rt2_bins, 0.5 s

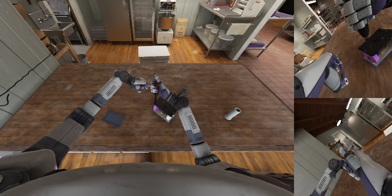R 531 -1 286, -11 98 15, 98 8 16, 0, tips 68 94 80, 22 38 72, 5 32 58, -11 30 55, -27 36 67. L 636 27 132, 0 -15 -99, -51 85 -13, 3, tips 18 -34 107, 18 -60 108, 6 -43 74, -10 -40 66, -21 -39 59. Base. Head 0 52. Camera 124 0 697, 61 0 -79, 0 -100 0

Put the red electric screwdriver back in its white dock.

0 128 127 130 128 128 128 255 128 128 128 128 128 128 128 128 128 128 128 128 128 128 128 128 128 128 128 128 128 246 128 128 128 128 128 128 128 128 128 128 128 128 128 128 128 128 128 128 128 128
